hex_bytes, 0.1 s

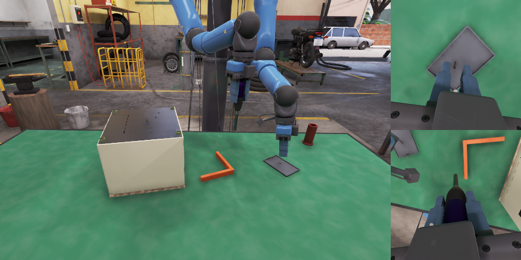R 153 219 667, 0 100 0, -89 0 -46, 31. L 348 430 650, 15 99 -8, -44 0 -90, 19. Base. Camera 492, 0 46 89, 100 -1 0

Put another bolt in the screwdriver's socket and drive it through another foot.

800800800800800800C5C800800800800800800C53800800800
